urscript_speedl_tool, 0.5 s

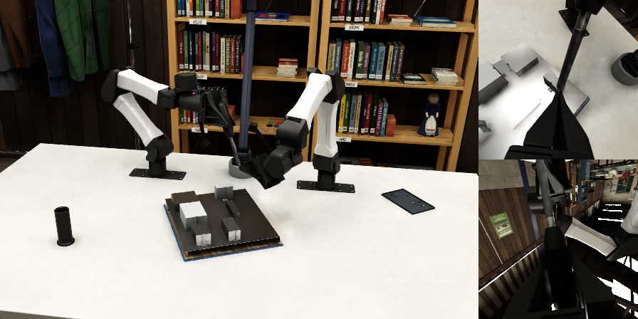R -24 527 1489, 76 -6 -64, 64 12 76, 33. L 21 646 1432, -67 62 40, 59 12 80, 1. Camera 791, 1 40 92, 100 -2 0

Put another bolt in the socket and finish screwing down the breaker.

speedl(in_tool([0.001, -0.002, -0.001, 0.39, -0.01, 0.18]), a=5) # right
rq_move(178) # right
speedl(in_tool([-0.001, 0.003, 0.000, 0.24, 0.00, -0.05]), a=5) # left
rq_move(253) # left
